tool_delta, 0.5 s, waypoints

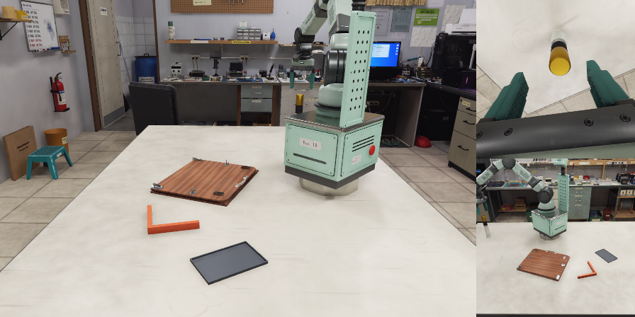R 298 234 1704, 1 100 -1, -94 1 35, 80. Camera 487, 0 33 94, 100 -1 0

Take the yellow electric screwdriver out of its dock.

R498505598500500500500
